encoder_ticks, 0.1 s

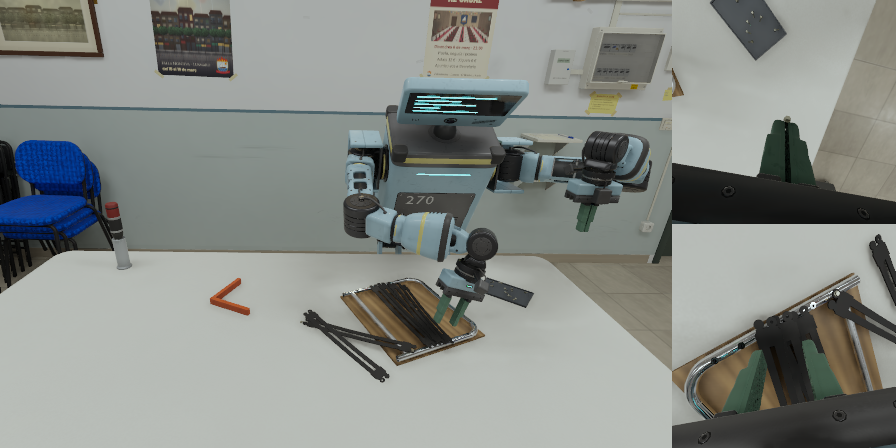R joints 108 9 -86 77 -115 103 54, 565 -71 75, 10 -31 -94, 19 -93 33, 38. L joints 123 60 -69 115 -78 111 -122, 438 299 276, 0 0 -100, 0 100 0, 2. Torso joints 376. Base. Camera 1355 -376 654, -92 3 -38, 2 100 2
3275,2156,1065,2926,745,3224,2663,38,3447,2727,1258,3353,1164,3309,656,2,376,0,0,2048

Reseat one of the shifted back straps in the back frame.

3273,2157,1064,2932,744,3223,2667,38,3447,2727,1258,3353,1164,3309,656,0,376,0,0,2048
